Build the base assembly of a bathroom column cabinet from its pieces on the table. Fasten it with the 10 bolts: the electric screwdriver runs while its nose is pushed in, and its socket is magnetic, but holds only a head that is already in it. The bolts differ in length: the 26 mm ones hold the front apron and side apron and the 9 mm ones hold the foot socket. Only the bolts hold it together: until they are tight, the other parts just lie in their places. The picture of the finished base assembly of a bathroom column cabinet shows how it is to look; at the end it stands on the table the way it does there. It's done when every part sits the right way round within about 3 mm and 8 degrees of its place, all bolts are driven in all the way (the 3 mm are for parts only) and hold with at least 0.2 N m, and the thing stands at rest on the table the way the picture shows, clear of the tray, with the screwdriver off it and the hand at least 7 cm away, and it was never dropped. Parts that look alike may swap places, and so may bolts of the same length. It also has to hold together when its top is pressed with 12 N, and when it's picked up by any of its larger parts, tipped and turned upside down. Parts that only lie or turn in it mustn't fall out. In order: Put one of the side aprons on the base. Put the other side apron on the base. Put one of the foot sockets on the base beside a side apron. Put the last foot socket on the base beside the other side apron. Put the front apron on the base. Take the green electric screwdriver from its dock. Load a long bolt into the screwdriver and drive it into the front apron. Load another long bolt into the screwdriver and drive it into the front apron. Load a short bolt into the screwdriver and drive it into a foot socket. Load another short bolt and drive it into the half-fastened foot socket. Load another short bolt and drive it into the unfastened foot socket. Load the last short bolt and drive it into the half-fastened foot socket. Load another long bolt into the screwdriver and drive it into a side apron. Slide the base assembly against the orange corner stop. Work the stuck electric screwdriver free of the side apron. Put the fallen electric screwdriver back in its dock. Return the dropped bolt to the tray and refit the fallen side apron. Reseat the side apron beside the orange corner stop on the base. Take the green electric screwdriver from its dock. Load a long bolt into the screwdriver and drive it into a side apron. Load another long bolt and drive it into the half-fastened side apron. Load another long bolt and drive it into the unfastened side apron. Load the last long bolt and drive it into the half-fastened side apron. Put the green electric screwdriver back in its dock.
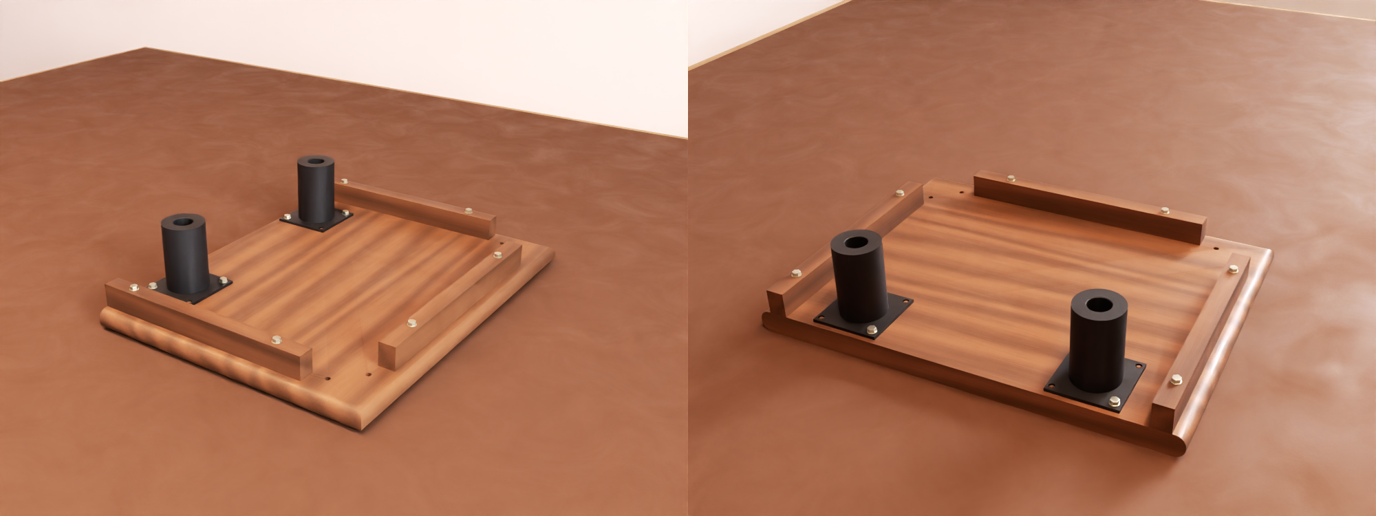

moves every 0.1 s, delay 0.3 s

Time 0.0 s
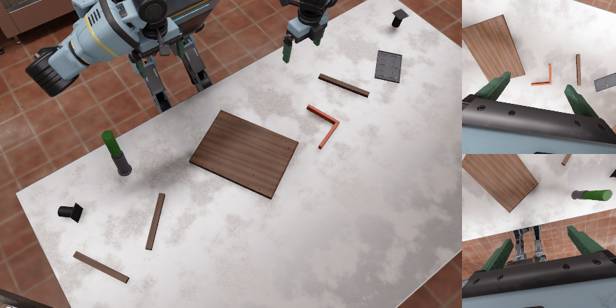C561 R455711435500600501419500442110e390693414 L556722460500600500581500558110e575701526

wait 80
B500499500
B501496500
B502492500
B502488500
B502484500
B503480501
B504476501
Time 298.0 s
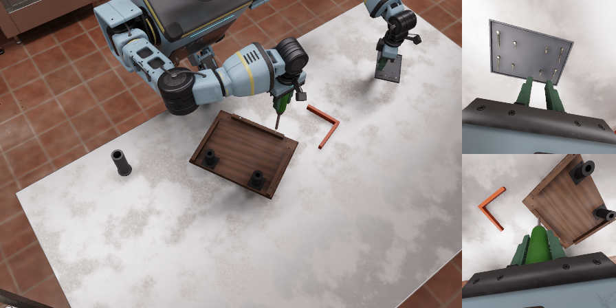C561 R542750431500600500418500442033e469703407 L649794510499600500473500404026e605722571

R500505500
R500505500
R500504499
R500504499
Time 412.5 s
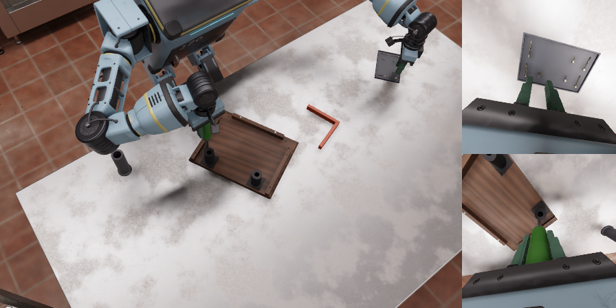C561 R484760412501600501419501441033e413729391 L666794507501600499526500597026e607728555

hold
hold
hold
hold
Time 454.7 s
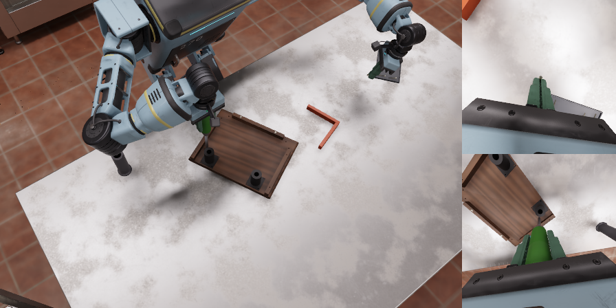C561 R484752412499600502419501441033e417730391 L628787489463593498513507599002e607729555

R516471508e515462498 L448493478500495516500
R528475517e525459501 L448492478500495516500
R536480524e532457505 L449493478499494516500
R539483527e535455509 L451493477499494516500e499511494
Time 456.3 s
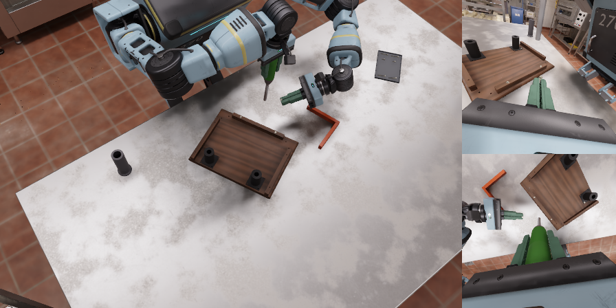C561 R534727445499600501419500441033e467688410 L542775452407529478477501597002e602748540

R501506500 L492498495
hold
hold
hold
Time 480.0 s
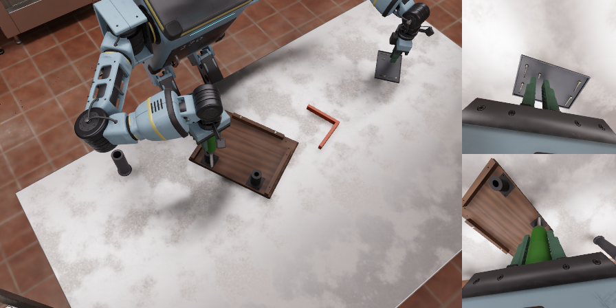C561 R488754398500600501419501441033e414721390 L664797521500600500481500402013e605727568

hold
hold
hold
L500502500500500500487
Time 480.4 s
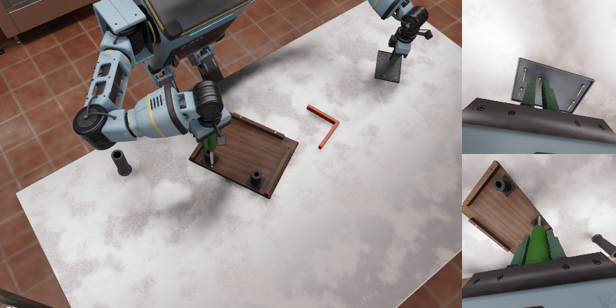C561 R488753398500600501419501441033e414720390 L665799521500600500480500402013e605729567

hold
hold
hold
hold
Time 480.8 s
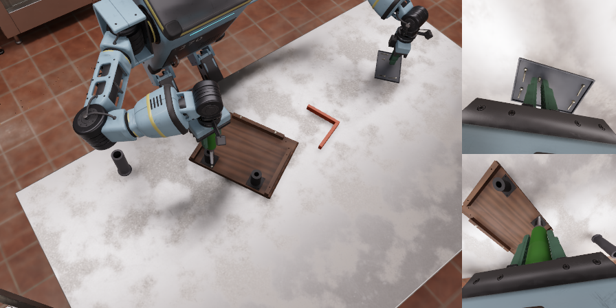C561 R488753398500600501419501441033e415720390 L665799521500600500480500402002e605729567

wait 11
L500501500
L499496500
L498489499
L492479496497503500500
L484474491494507499500
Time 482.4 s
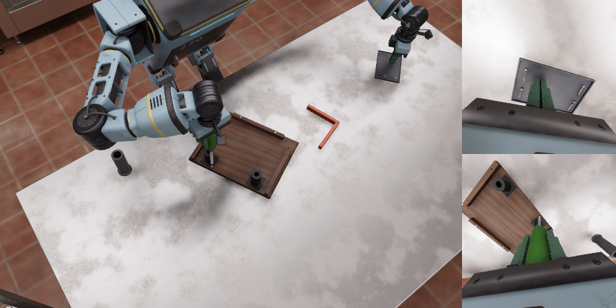C561 R488753398500600501419501441033e414720390 L665799521500600500479500402002e605729568

L472480481489513498500
L460490473484518497500
L453495470482520497500
L452495470482520498500
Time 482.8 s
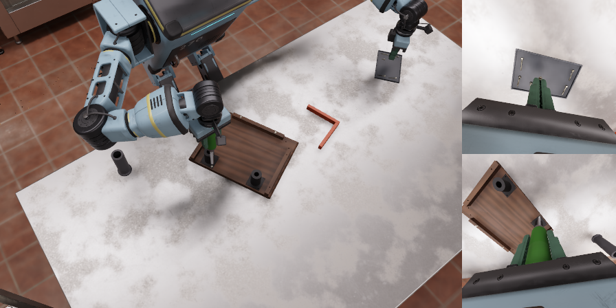C561 R488753398500600501419501441033e414720390 L657790516501600491469491405002e603725576

L452494470482521498500
R500498500 L452493471482521497500
R500493501e500492500 L452494471482520497500
R501487502e501485500 L452494470481520497500
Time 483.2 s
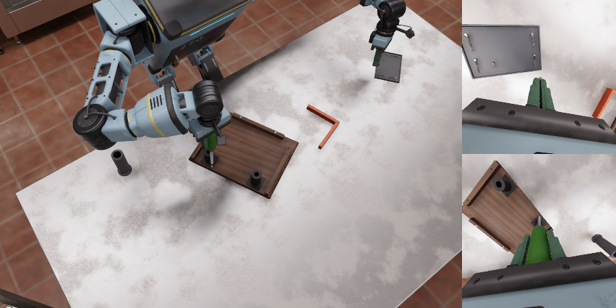C561 R488753398500600501419501441033e414720390 L637787503499593465441471425002e598723587

R505476507e506475501 L452494470481521497500
R512469514e513466502 L451493470482521497500
R523473523e522463504 L451494471482521497500e502501497
R530484532 L450497472482521497500
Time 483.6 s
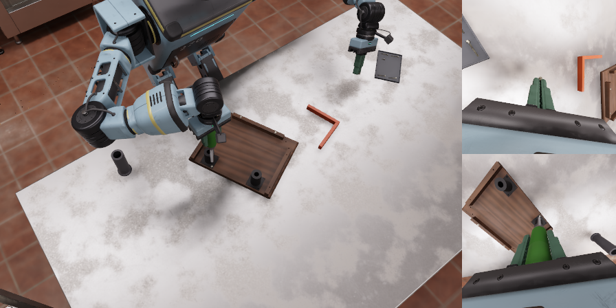C561 R489747400500600501419501441033e415714391 L615784489489581442420458457002e595722592

R533486534e539482505 L449496472482520497500
R534484532 L449494472482520497500
R534485533 L449495473482521497500
R536484535 L451494473481521496500e510513477
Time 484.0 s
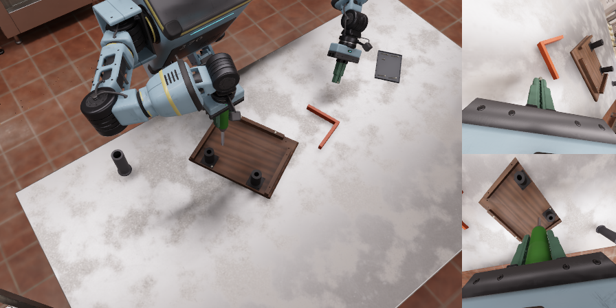C561 R501738412500600501419500441033e429702392 L593782477472564428410456496002e597724589

R537484536 L451494475482520496500
R537486537 L450493476482520496500
R535487536 L449493476482520497500
R532488533e536486523 L451493476482520497500
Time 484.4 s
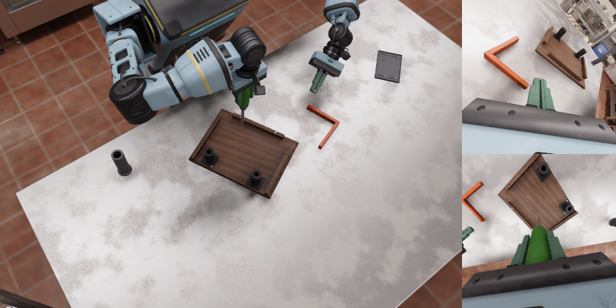C561 R517732428500600501419500441033e448695398 L571779465452546425413466535002e601730579

R527491526 L454494477483519496500
R523495519 L457494479484518497500
R517503511 L464494484487515498500e499520468
R511510504 L471495488490511498500
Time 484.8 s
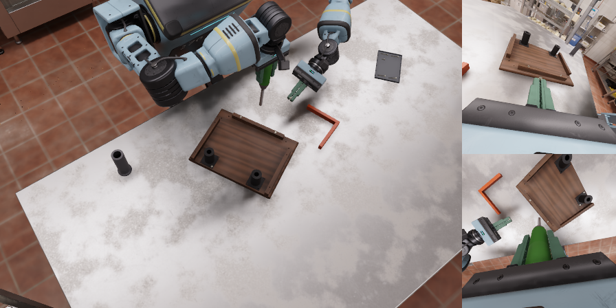C561 R531727442499600501419500441033e464690408 L549776454432529433427484567002e603742564

R505511501 L480497492494507498500
R502508500 L489498495496505499500
R500504500 L495499498
hold
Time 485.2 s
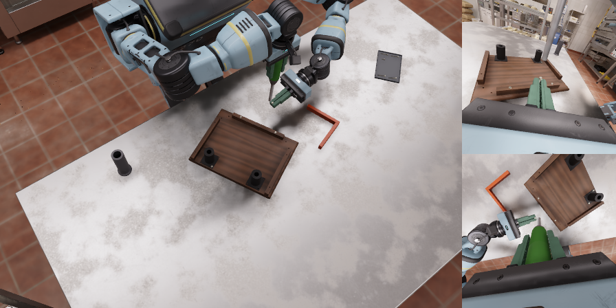C561 R536730445500600501419501441033e469692411 L536774448421522442440498580002e602750553

hold
hold
hold
hold
hold
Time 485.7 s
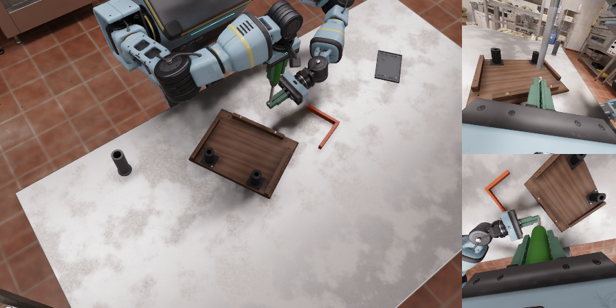C561 R536732445500600501419501441033e469693410 L535774448420521444442499582002e602750551

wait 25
R500500501
R499502502
R499505504
R499506504
R498506504
R498505503 L500499500
R500504501
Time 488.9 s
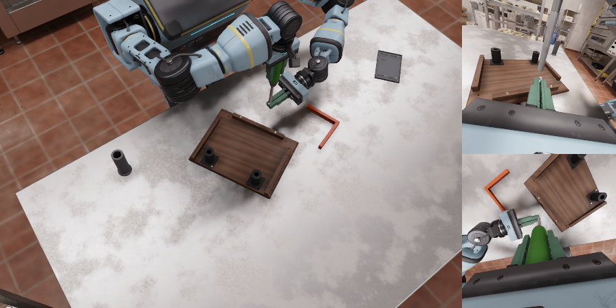C561 R536733446500600501419501441033e470694410 L535774448420521444442499582002e602750551

R501504500500494500500
R501504501500486500500
R500504501499472500500e502504499
R500504501500458500500
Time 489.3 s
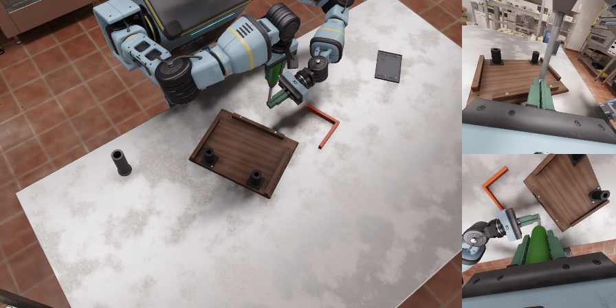C561 R536736447500600501420500440033e470695410 L535774448420521444442499582002e602750551

R500504501500451500500
R500504501500450500500
R500503501500453500500
R500504501500458501500
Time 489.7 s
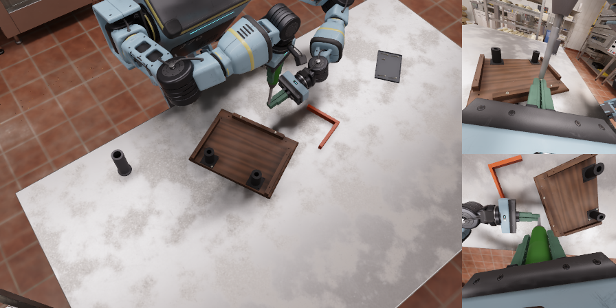C561 R536737447500600501458501409033e471698409 L535775448420522444442499582001e602750551

R500507501500472501500
R500509501
R499509500500498500500
hold
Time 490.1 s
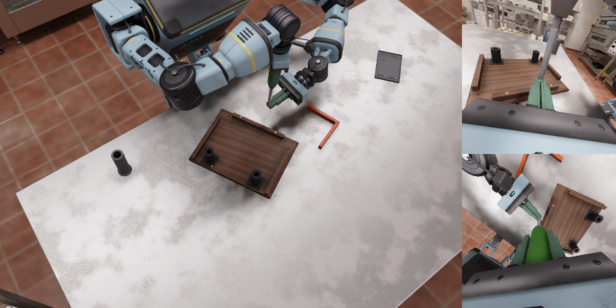C561 R536737448500600501522501403033e472701409 L535774448420521444442499582002e602750551

R500503501
R500500501
R500500502
hold
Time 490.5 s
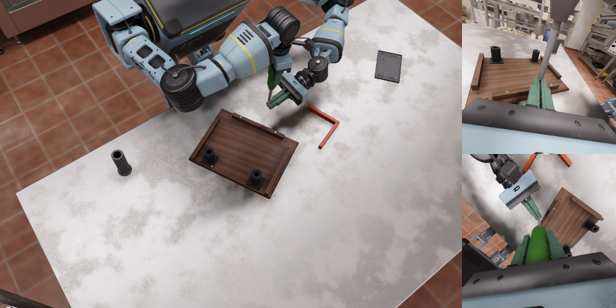C561 R536738448500600501527501404033e472702409 L535775448420522444442499582002e602749551

R500503501
hold
hold
hold
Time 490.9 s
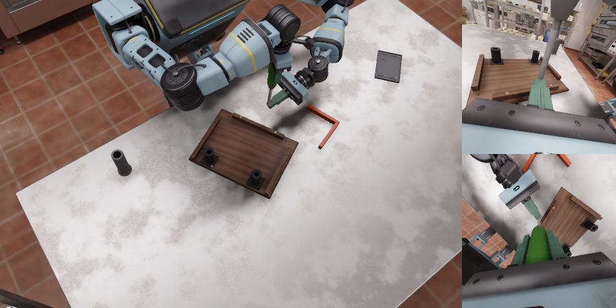C561 R536737448499600500527500404033e472701409 L535774448420522444442499582000e602750551

hold
hold
hold
L499499500500500500514
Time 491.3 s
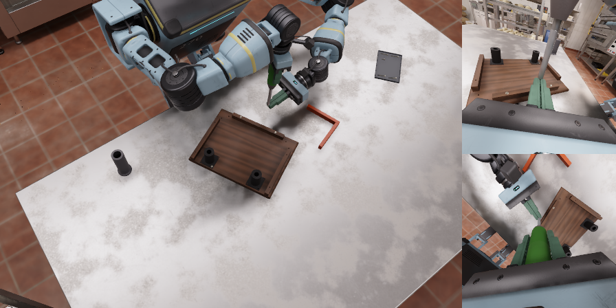C561 R536737448499600500527500404033e472701409 L535774448420521444442499582000e602750551

R501501499
R502499497 L499499503
L503498506
R501501496 L510497511501500501500
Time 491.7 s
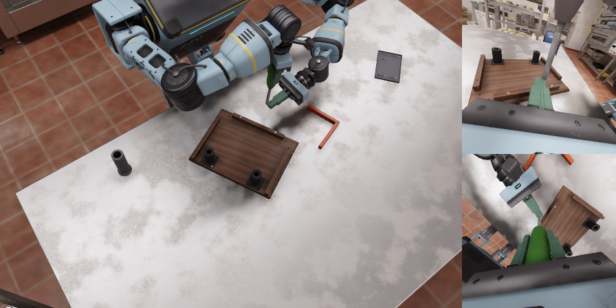C561 R535737449497600503528504404033e472702409 L536774447421522443442500581012e602749551

R496499496e492496496 L522499517503497501500
R492496491500504500500 L532499521507492502500e502483533
R491495479500512500500 L542502524513485502505
R491497468500519500500 L547505525517481503503
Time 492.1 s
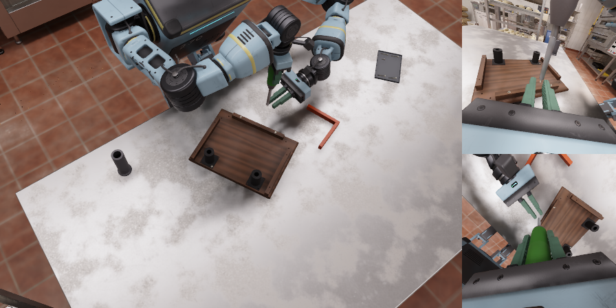C561 R535738447500600501527501404033e471701408 L539773450421522443441499581014e602748557

R489504458501526501500 L548509527520479504500
R489503452500531500500 L548507527520478503500
R489502450500533500500 L548508528520477503500
R489501450500534500500 L549509528520477503503
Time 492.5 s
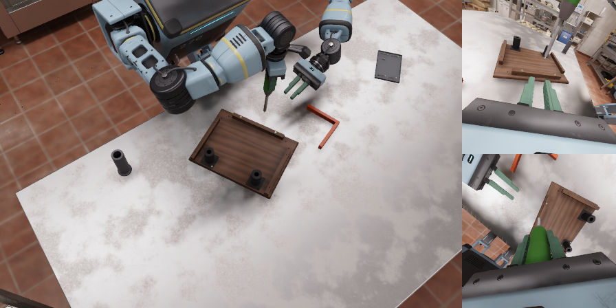C561 R532737436500600501505501400033e462700403 L558774461435532431424480562017e601734575

R489500449499534500500 L551509529520478503500
R489501450499532500500 L551510531520478504500
R490503454500530500500 L550509532520477504500
R492509461500526500500 L549508531520477503503
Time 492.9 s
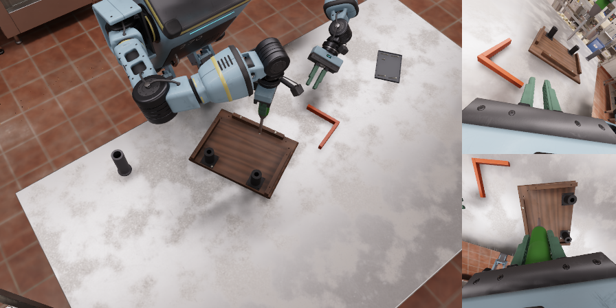C561 R527738414500600501455501411033e452701398 L579778474459552425410463524020e597723589

R495518473500517500500e492506496 L548508530520478503500
R497525484500510500500 L548509531521478504500e497497504
R499526494e496511497 L548508530521477503500
R499524501 L548508531520477503503e503505496
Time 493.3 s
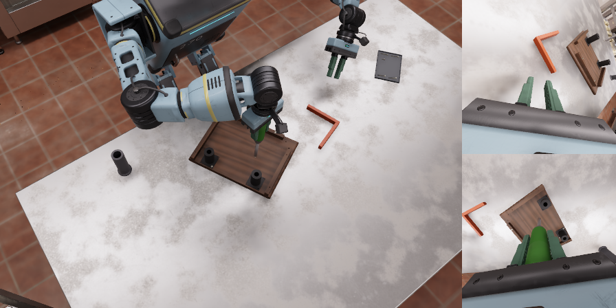C561 R523742395500600501422501437033e447704395 L601782488480572434412457480023e593717595

R501510501499500499500e498503499 L549505531520477503500
R499510502 L547508532520478504500
R500500500 L549505532520478503500
L546508532520478503500
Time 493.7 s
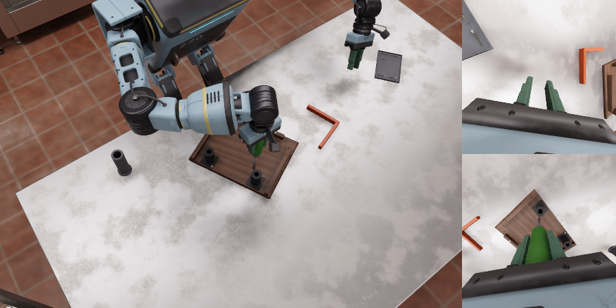C561 R522753393500600501419500442033e446709394 L623786502495589455429465439026e594718594

L542505530519479503500
L535506527517482503500
L525511519513487502500
L516514510508492501500
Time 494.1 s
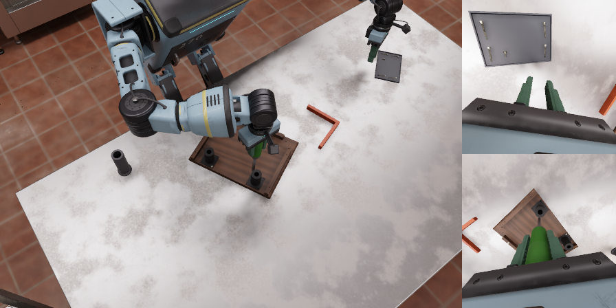C561 R522754393500600501418501442033e445709394 L644788516501598483456485412026e598722586

L508513504504496500500
L502509501
hold
L499501499
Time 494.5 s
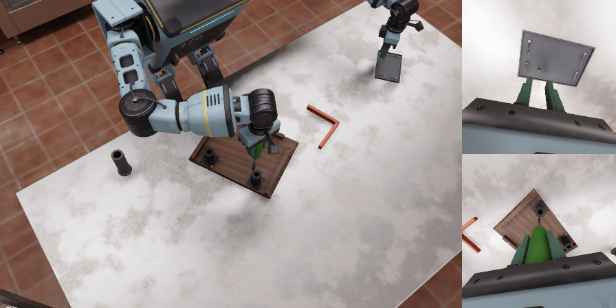C561 R522754393500600501419501442033e445709394 L654793524499600499473499404026e601727579

hold
hold
hold
hold
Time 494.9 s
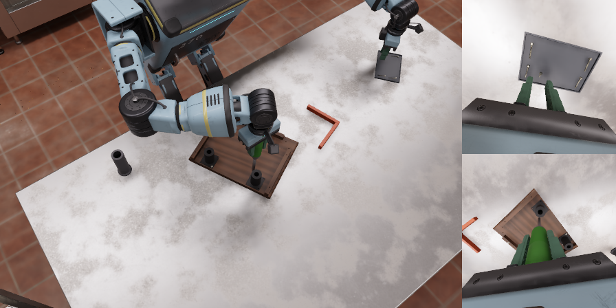C561 R522754393500600501419501442033e445709394 L654794524500600500473500404026e601727579

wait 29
R500500500
R500504499
R500507499
R500508499
R500506499
R500504500
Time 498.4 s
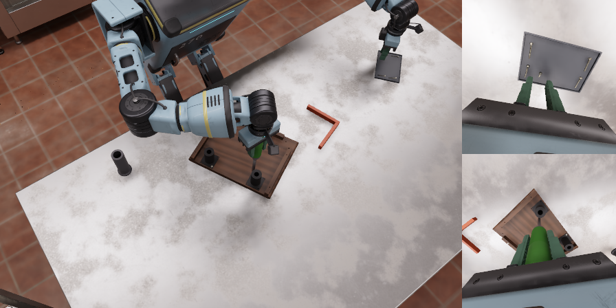C561 R522756392500600501419501442033e445710394 L654794524499600500473500404026e601727579

R500502501
R499501501
R498500502
hold
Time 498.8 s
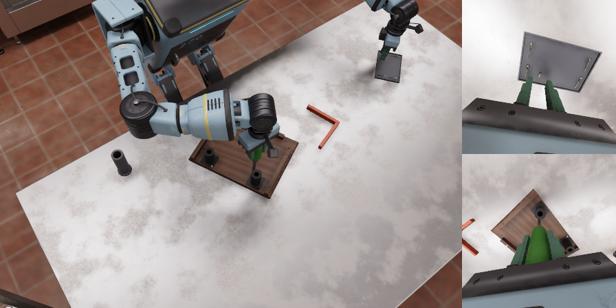C561 R522758392500600500418500442033e445711394 L654794524499600500473500404026e601727579

R499498502
R499499503
hold
R500499501
